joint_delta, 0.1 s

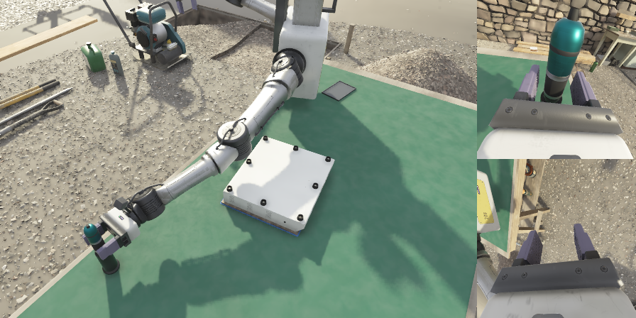R joints 98 29 -66 73 123 -106 -33, 548 -128 303, -29 47 -83, 96 10 -28, 56. L joints 62 74 -72 29 -29 -19 -56, 434 996 121, 46 89 0, 89 -46 0, 56. Torso joints 133. Base. Camera -30 1352 878, 16 -69 -70, -98 -22 -1

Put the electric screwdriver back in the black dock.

R500500500499500500500500 L500500500500500500500501 B500500500
